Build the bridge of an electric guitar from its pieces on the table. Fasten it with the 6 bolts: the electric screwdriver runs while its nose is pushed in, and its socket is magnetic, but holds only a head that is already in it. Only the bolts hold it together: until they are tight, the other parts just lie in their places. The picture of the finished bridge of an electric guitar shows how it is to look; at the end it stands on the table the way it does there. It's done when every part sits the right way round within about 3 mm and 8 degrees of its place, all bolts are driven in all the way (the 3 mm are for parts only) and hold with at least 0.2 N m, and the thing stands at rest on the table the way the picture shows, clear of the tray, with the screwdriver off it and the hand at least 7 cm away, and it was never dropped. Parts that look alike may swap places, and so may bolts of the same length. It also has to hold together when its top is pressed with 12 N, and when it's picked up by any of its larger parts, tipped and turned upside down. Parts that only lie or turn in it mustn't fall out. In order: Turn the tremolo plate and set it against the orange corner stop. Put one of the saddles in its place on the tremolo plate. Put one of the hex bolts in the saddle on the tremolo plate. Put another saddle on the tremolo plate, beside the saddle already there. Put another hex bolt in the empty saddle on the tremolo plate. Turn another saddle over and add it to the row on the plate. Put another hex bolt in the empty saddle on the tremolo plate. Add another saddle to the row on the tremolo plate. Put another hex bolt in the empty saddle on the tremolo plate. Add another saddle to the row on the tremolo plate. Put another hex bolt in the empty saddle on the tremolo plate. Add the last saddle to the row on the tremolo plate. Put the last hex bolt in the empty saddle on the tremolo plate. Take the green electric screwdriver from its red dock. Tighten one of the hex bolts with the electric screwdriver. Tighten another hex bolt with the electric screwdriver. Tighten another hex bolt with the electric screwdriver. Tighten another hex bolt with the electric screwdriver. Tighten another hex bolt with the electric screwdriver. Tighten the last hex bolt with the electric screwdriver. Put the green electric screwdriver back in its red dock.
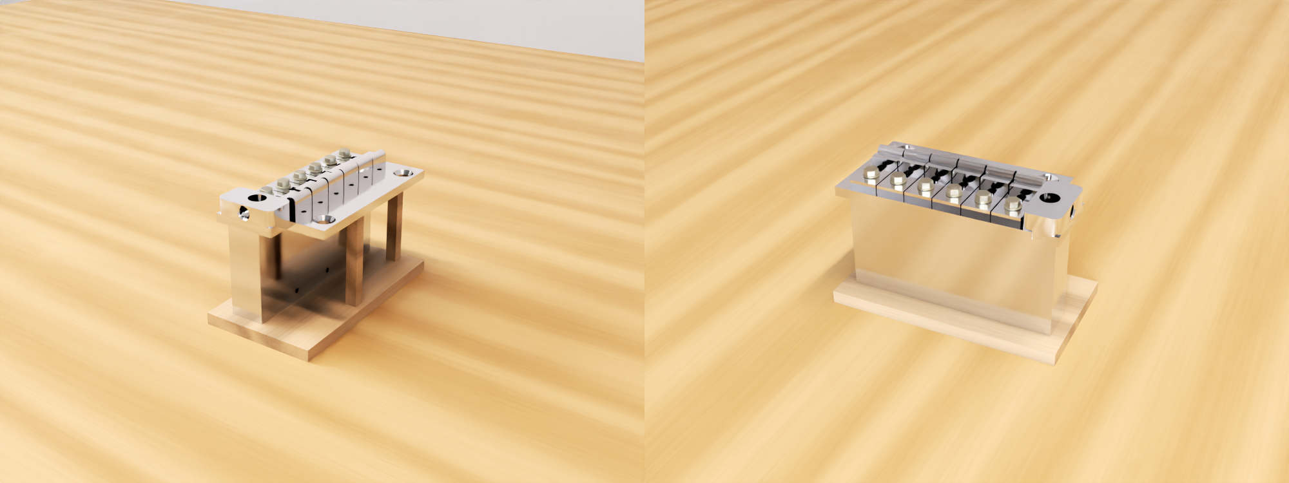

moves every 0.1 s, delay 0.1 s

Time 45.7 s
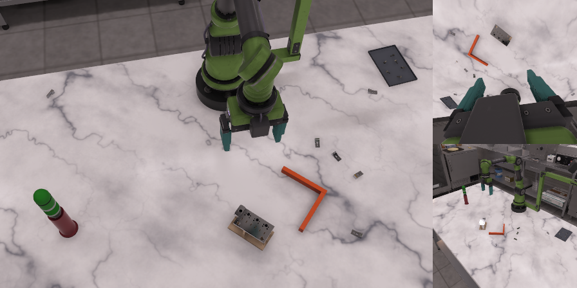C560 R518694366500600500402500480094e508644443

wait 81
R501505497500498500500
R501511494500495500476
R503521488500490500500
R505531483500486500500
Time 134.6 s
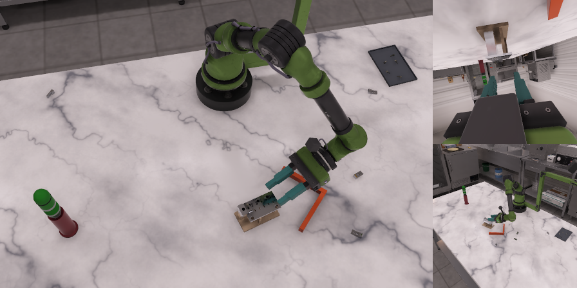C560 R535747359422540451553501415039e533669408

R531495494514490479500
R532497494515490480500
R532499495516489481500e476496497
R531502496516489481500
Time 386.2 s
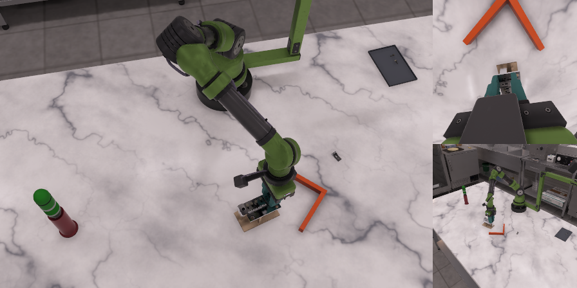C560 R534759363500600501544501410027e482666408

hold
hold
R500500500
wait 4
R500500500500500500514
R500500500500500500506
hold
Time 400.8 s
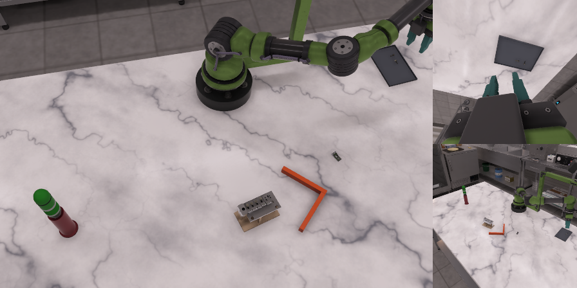C560 R645744477513599503437506578033e576703431

R497507529503515501500
R498506523502513501500
R498505518502510501500
R498504511501506501500
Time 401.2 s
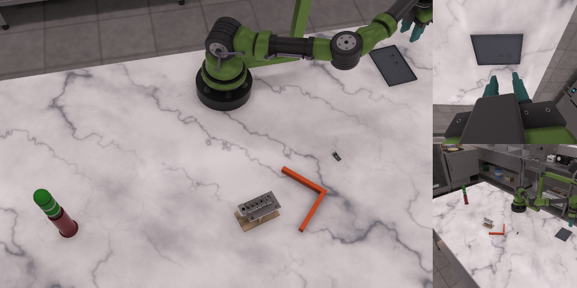C560 R644747490512599504458501591033e579707439

R499502505
R500500502
hold
hold
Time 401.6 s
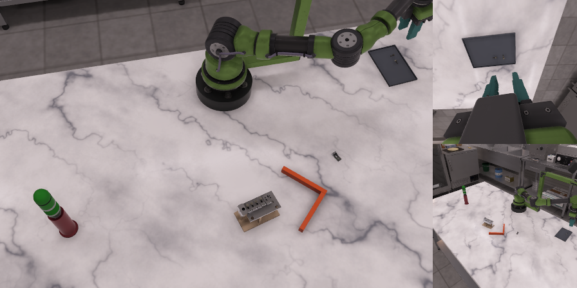C560 R643748494511599504463500593033e580708441

hold
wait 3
R500504500
R500509500500500500493e501510499
R500518500
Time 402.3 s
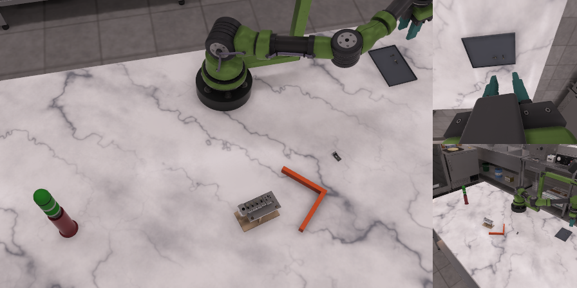C560 R643749494511599504463500593033e580708441

R499525500
R499528500501501500500
R499528500
R500523500500500501504
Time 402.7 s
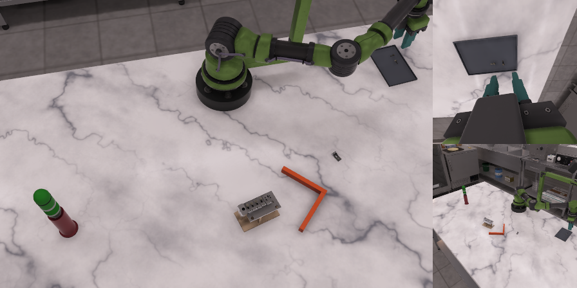C560 R643760494511599505463499593026e580715439

R500515500
R500508500500500500500
hold
hold
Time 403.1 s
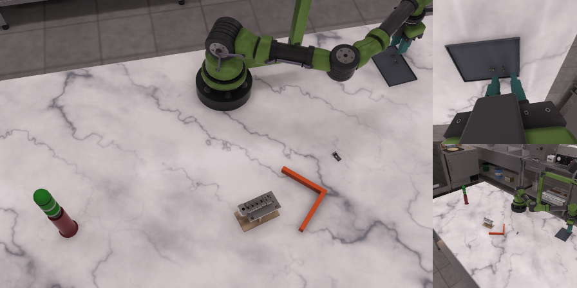C560 R643765494510599505463499593026e580719439

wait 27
R500500500500500500485
hold
hold
hold
hold
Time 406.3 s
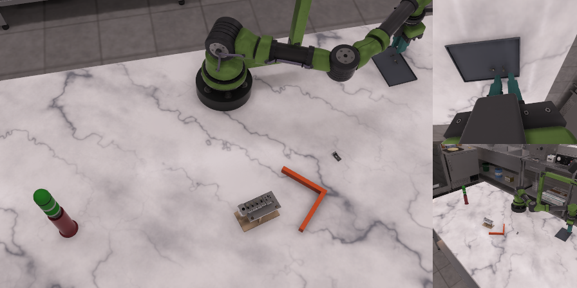C560 R643765494510599505463499593011e580719439

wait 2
R501502500
R502505500
R502509500500501500500
R503511501
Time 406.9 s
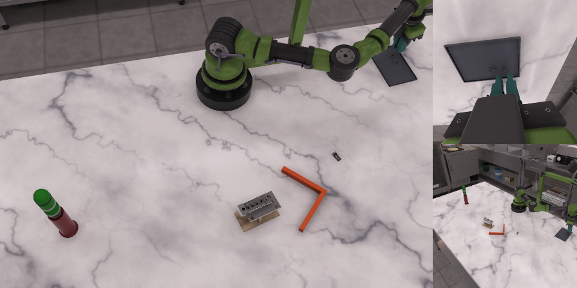C560 R643766494510599505463499593011e580720439

R503510501
R502509500e500509502
R501508500
R500506500
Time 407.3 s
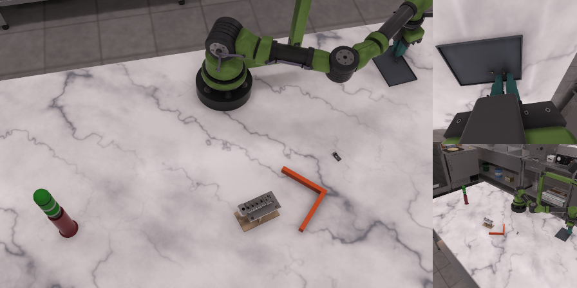C560 R644771494510599505464499593011e581723440

R500503500
R499502500
R499502500
hold
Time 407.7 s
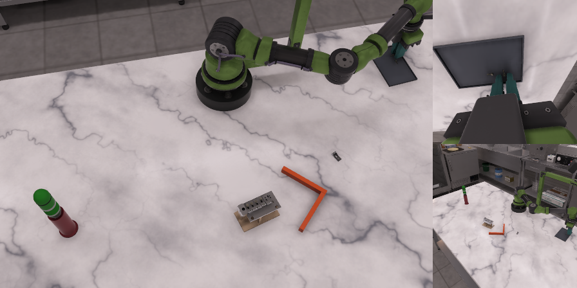C560 R644772494511599505464499593011e580724440

hold
R500502500500500500489
hold
hold
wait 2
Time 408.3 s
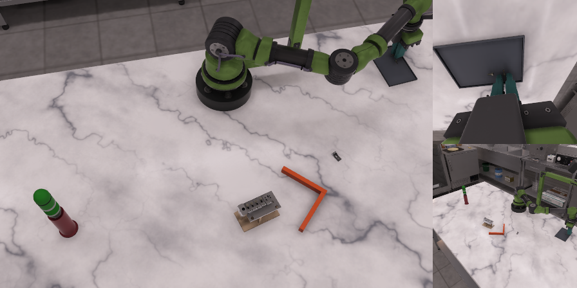C560 R645772494511599505464500593006e580724440

hold
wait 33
R499500500
R500497499
R500491499
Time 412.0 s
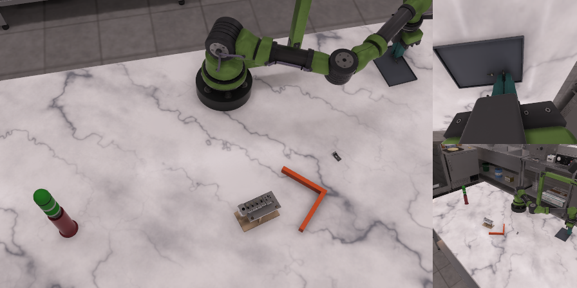C560 R644772494511599505464499593006e580724440

R499485498500499500500
R494481492500494500500
R488481484500489501500
R482483474500482501500
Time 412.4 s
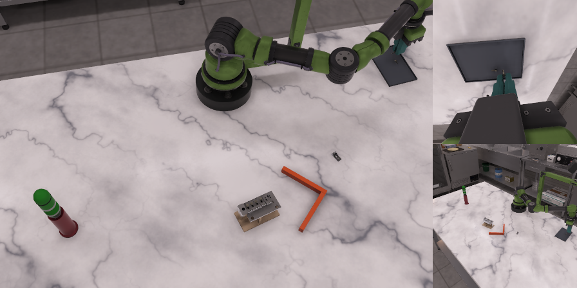C560 R643765491511599506459499591006e580720438

R477487466500476500500e483494461
R473489460500472500500
R470491457500469501500
R470492457500468501500e471492460
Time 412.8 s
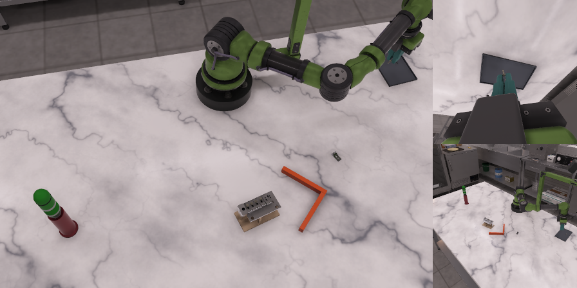C560 R633760476509599509429500570006e573717421

R470491458500468501500
R469491459500468501500
R466491459500468501500e465488469
R464492459500468501500
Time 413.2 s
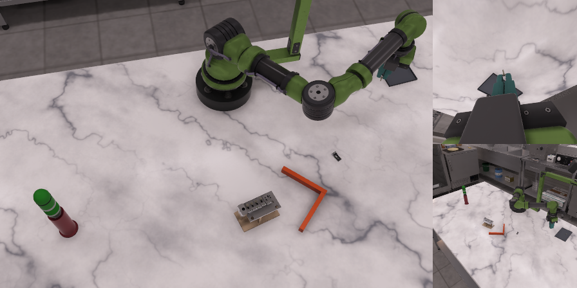C560 R619756457503599512404499529006e560712404

R463493459502467500500
R464494460504467501500e458493476
R464495461506468502500
R463496463509469503500
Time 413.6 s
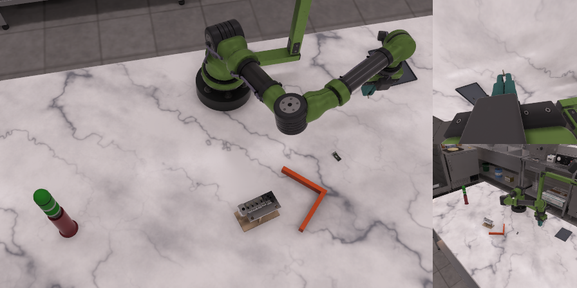C560 R604753440496599517402500481006e542708392

R462497465511469505500e465491488
R462497467513470507500
R462497468513471509500
R462497469512472511500e487477502
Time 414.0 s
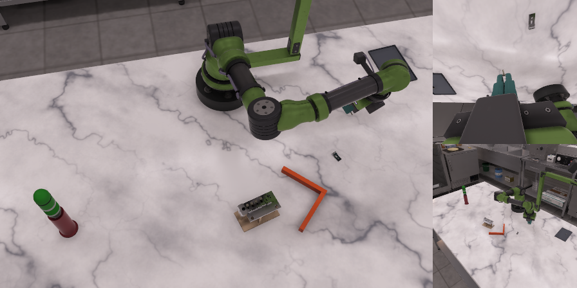C560 R588751425479593528420500440006e527704387

R461497469511472513500
R459497469510471514500
R458498468509471515500e503467513
R458498468507472515500
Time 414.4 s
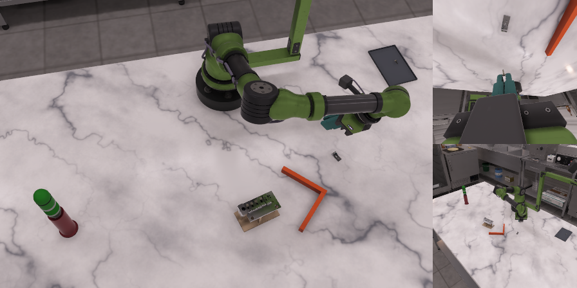C560 R570750411450582528452500412006e523692389

R457499468505472516500
R457500467503471517500
R458500467502471517500e508478516
R459499467500471517500
